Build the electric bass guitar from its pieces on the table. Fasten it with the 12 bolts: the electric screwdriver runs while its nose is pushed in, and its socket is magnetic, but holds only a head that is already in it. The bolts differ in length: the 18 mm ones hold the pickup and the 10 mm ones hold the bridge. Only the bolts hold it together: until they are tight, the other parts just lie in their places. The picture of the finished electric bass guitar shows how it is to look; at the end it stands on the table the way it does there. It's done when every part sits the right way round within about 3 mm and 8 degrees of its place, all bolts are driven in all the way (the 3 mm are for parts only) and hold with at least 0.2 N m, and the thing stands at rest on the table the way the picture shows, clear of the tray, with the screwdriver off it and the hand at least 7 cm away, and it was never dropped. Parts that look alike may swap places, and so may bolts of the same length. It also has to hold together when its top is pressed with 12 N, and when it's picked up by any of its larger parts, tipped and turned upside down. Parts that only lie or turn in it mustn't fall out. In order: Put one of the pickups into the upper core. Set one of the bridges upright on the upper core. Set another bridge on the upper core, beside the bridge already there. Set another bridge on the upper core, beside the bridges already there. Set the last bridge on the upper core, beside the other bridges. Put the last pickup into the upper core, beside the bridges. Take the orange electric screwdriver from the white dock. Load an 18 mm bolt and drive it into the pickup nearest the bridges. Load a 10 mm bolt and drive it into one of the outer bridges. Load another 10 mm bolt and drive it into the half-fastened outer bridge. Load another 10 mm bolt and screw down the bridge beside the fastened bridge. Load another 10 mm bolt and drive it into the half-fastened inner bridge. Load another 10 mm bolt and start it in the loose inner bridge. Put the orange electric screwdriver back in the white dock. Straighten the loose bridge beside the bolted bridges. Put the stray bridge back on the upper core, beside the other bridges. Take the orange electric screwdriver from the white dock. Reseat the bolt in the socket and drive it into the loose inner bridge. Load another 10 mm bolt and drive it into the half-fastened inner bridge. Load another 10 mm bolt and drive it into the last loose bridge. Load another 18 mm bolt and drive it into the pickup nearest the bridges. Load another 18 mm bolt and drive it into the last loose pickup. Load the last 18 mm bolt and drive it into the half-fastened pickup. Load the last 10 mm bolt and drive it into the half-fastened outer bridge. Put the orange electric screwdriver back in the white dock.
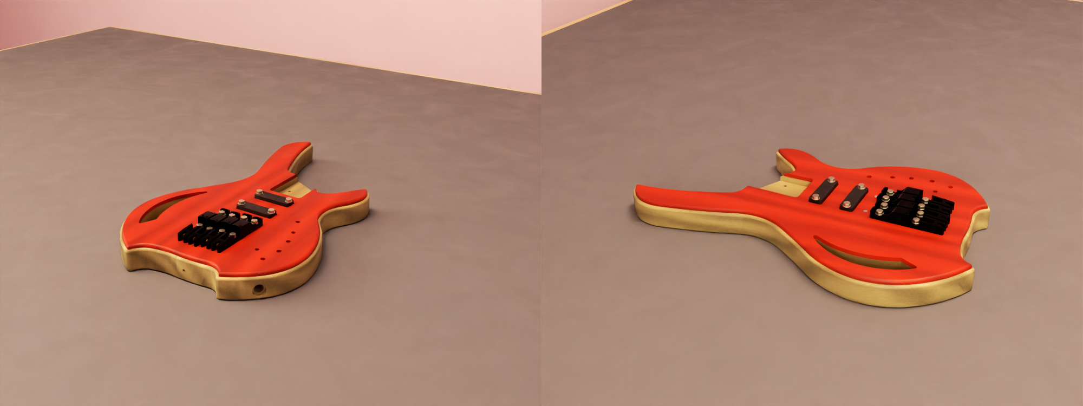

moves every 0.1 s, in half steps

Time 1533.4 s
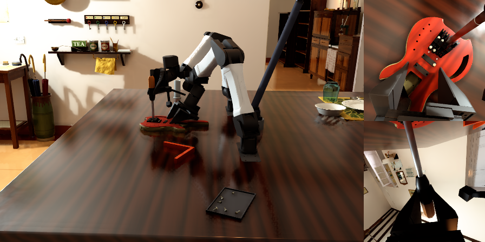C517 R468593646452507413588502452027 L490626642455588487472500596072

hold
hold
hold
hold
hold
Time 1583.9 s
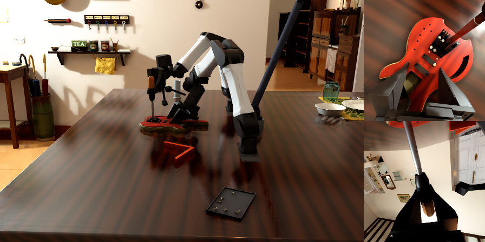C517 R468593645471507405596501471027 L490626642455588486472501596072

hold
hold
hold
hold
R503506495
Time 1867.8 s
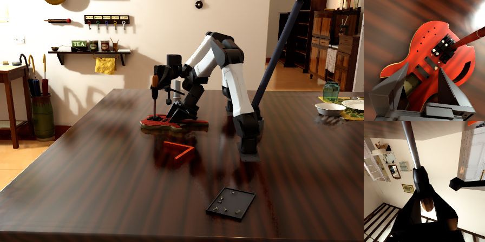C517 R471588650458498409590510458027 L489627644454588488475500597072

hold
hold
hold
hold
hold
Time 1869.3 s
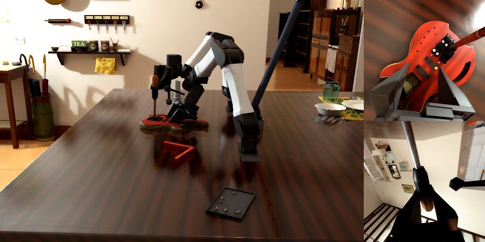C517 R471588650458498409590510458027 L489627644454588488475500597072

hold
hold
hold
hold
hold
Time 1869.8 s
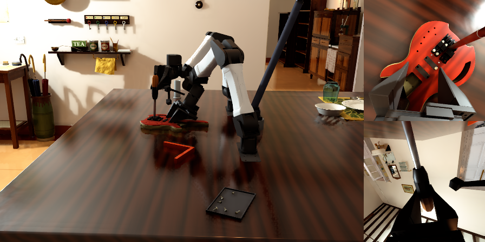C517 R471588650458498409590510458027 L489627644454588488475500597072

hold
hold
hold
hold
R526422479496476555500
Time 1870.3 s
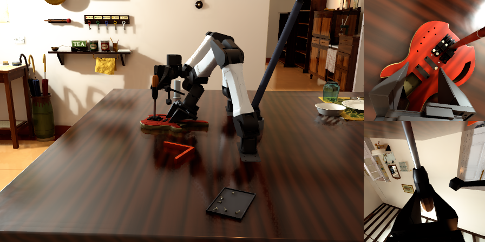C517 R471588650458498409590510458027 L489627644454588488475500597072

R525424481495476553500 L532554496
R523428482495476550500 L535552495505498472500
R521432483494476544500 L538552490503496471500
R520436485493476541500 L541552487500496468500
R517440485493478539500 L544552482497496469500
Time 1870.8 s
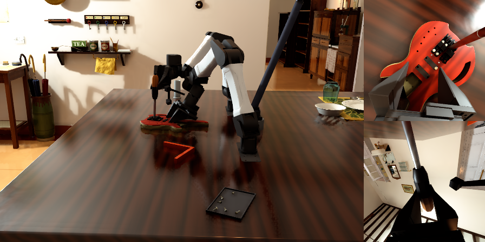C517 R471588650458498409591509459027 L489627644454588489475499597072

R516442487493480534500 L546554479
R514444487494482533500 L546554479496496468500
R514448487494482530500 L546554479
R510452490493484527500
R508456491493486524500
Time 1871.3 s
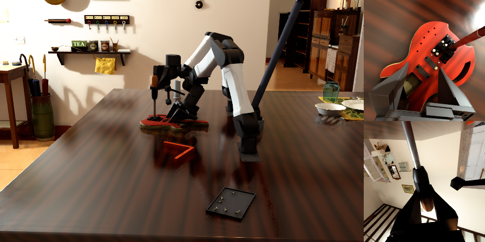C517 R470588650459498409591507459027 L489626643454588488475500597072

R506458492492486522500
R506462492494488520500
R505466493495488518500
R506468495496488517500
R505472493497488515500
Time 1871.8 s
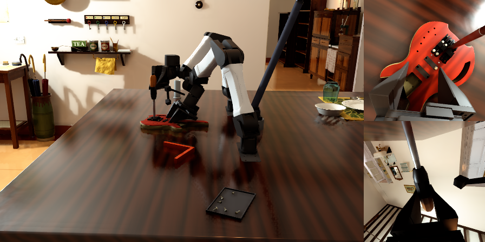C517 R469589651457498410590503457027 L489626643454588488475500597072

R503476495496490512500
R503480495496492509500
R502484497495492507500
R501488498497494505500
R498490499496496502500
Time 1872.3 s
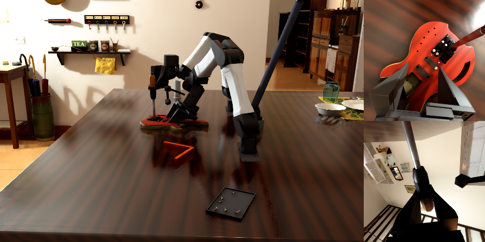C517 R468589652458498409591500458027 L489626643454588488475500597072

R497494501497496501500
R496496502496498499500
R496496502498498499500
hold
R500496500
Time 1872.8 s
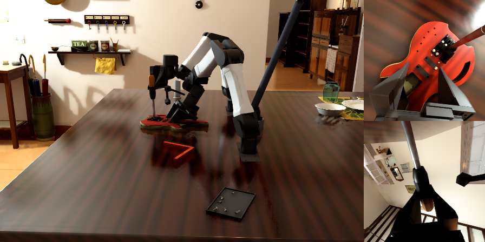C517 R467589653458498409591498458027 L489626643454588488475500597072

R501496498499498502500
hold
hold
hold
hold
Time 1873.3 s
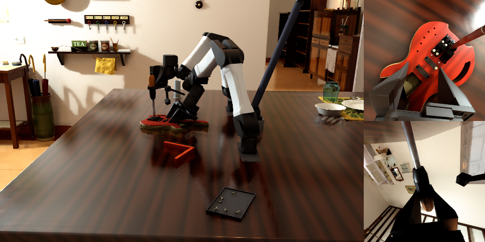C517 R467589653458498409591498458027 L489626643454588488475500597072

hold
hold
hold
hold
hold
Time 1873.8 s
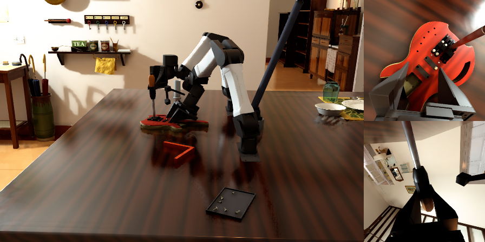C517 R467589653458498409591498458027 L489626644454588488475500597072

hold
hold
hold
hold
hold
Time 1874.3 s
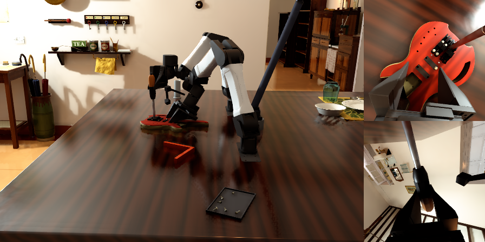C517 R467589653458498409591497458027 L489626644454588488475500597072

hold
hold
hold
hold
hold
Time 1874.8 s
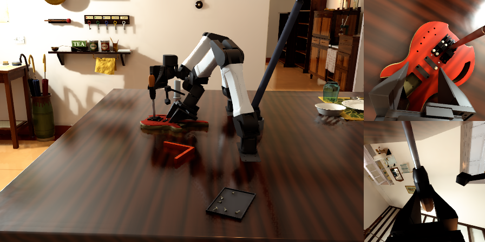C517 R467589653458498409591497458027 L489626644454588488475500597072

hold
hold
hold
hold
hold
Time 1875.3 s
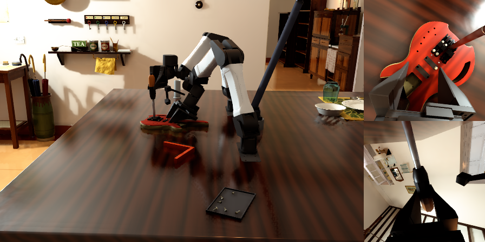C517 R467589653458498409591497458027 L489626644454588488475500597072

hold
hold
hold
hold
hold
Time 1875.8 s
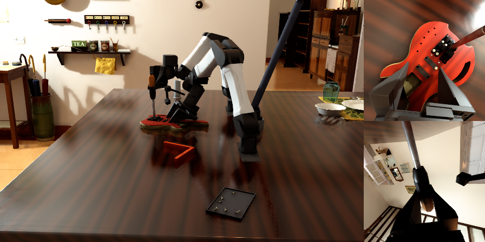C517 R467589653458498409591497458027 L489626644454588488475500597072

hold
hold
hold
hold
hold
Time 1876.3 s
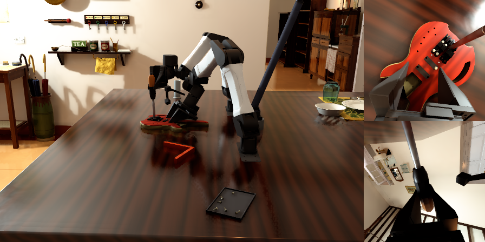C517 R467589653458498409591497458027 L489626644454588488475500597072

hold
hold
hold
hold
hold
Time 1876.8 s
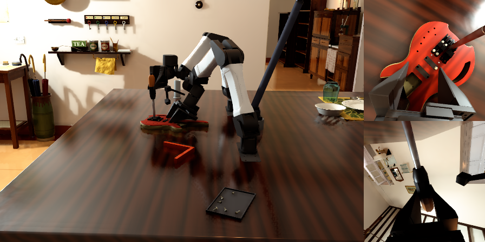C517 R467589653458498409591497458027 L489626644454588488475500597072

hold
hold
hold
hold
hold
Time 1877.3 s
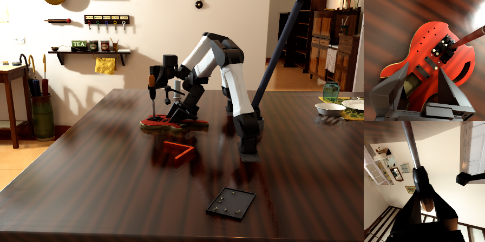C517 R467589653458498409591497458027 L489626643454588488475500597072

hold
hold
hold
hold
hold
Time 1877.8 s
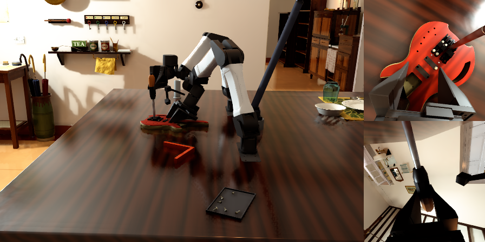C517 R467589653458498409591497459027 L489626644454588488475500597072

hold
hold
hold
hold
hold
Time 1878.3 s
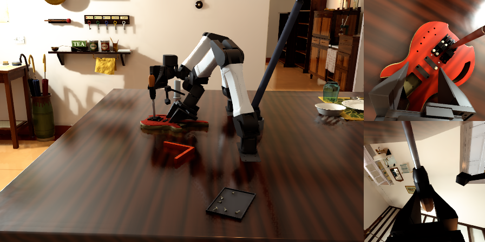C517 R467589653458498409591497459027 L489626644454588488475500597072

hold
hold
hold
hold
hold
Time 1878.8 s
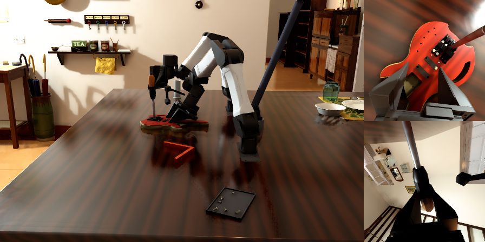C517 R467589653458498409591497459027 L489626644454588488476500597072

hold
hold
hold
hold
hold
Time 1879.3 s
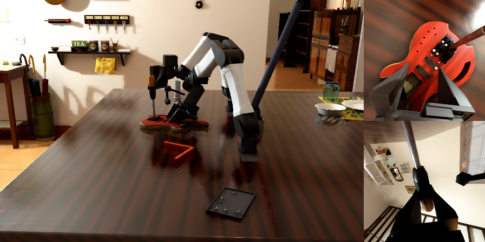C517 R467589653459498409591497459027 L489626644454588488476500597072

hold
hold
hold
hold
hold
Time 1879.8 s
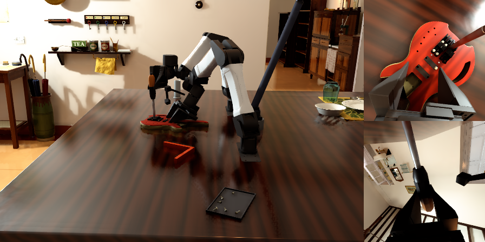C517 R467589653458498409591497458027 L489626644454588488476500597072

hold
hold
hold
hold
hold
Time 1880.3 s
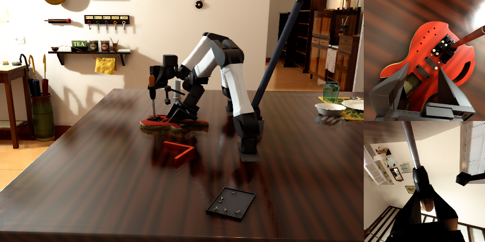C517 R467589653458498409591497459027 L489626644454588488476500597072

hold
hold
hold
hold
hold
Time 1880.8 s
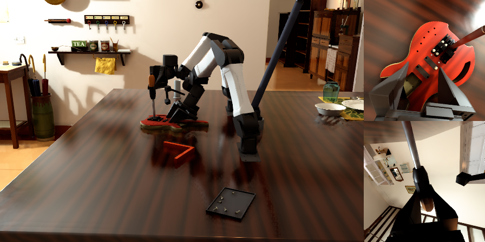C517 R467589653458498409591497459027 L489626644454588488476500597072

hold
hold
hold
hold
hold
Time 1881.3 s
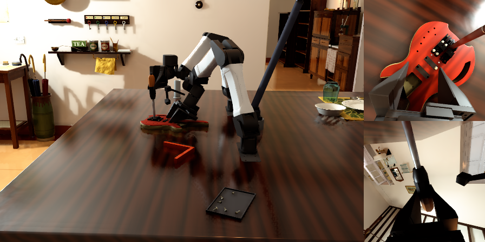C517 R467589653458498409591497458027 L489626644454588488476500597072

hold
hold
hold
hold
hold
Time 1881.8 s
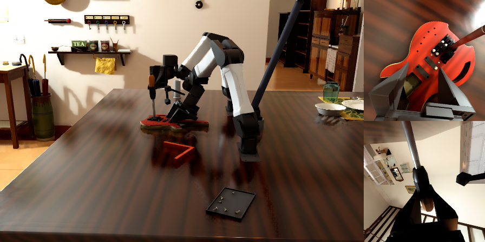C517 R467589653458498409591497458027 L489626644454588488476501597072

hold
hold
hold
hold
hold
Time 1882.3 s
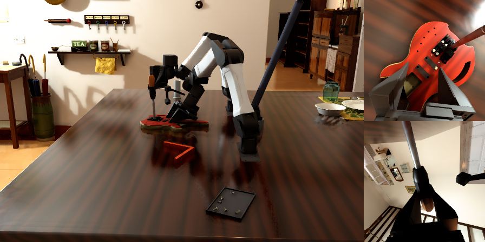C517 R467589653458498409591497458027 L489626643454588488476501597072

hold
hold
hold
hold
hold
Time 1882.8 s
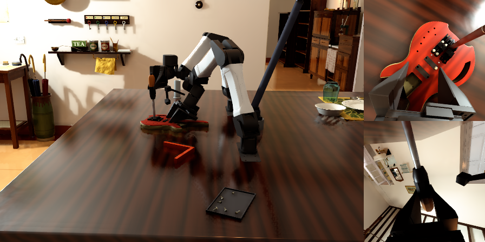C517 R467589653458498409591497458027 L489626643454588488476501597072

hold
hold
hold
hold
hold
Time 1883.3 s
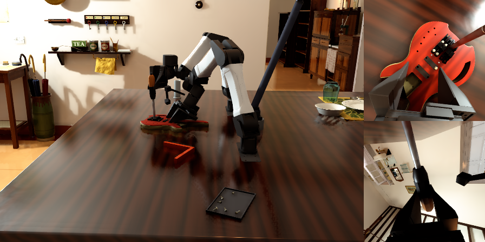C517 R467589653458498409591497458027 L489626644454588488476501597072

hold
hold
hold
hold
hold
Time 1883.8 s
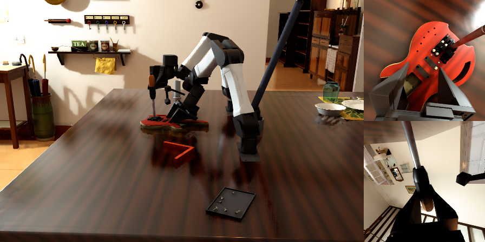C517 R467589653458498409591497458027 L489626644454588488476501597072

hold
hold
hold
hold
hold
